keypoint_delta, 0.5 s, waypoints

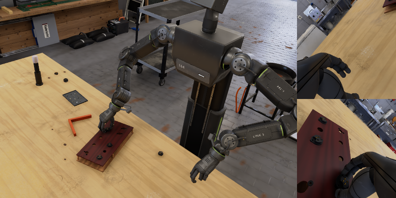R -143 972 1097, -1 100 0, -80 0 -60, 28, tips 12 18 105, 20 59 105, 5 59 106, -8 34 53, -18 34 47. L 278 885 739, 0 100 0, 85 0 53, 42, tips 12 -12 104, 20 -67 106, 5 -67 105, -8 -34 55, -17 -33 50. Base. Camera 1787, 4 57 82, 100 -8 0

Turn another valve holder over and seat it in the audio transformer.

R500501500505499504495499496t500496500i500504500m500504500r500500501l500500500 L500500500496501497504501502t501500500m500500501r500500500l500500500
